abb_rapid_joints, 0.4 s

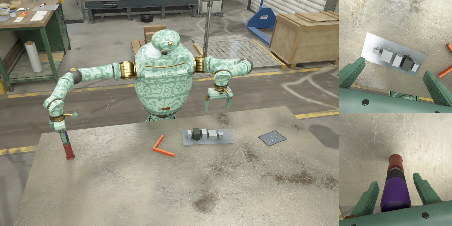R joints 137 81 -126 75 -119 109 -145, 452 -616 161, 0 0 -100, 98 21 0, 64. L joints 122 44 -90 99 150 -126 101, 512 216 279, 0 0 -100, 0 -100 0, 110. Torso joints 227. Base. Camera 1582 -277 1090, -79 17 -59, 20 98 1
T_ROB_R: MoveAbsJ [137.5,81.1,-126.2,74.6,-119.4,108.5,-144.9], vmax, fine, tool0;
T_ROB_R: g_MoveTo 64.4;
T_ROB_L: MoveAbsJ [122.0,43.6,-89.6,98.7,150.3,-126.1,101.3], vmax, fine, tool0;
T_ROB_L: g_MoveTo 110.0;
Set_torso [226.7];
Set_base [0.0,0.0,0.0];

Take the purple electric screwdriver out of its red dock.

T_ROB_R: MoveAbsJ [136.5,81.2,-126.1,74.6,-118.6,107.1,-144.3], vmax, fine, tool0;
Set_base [0.0,-0.1,0.0];
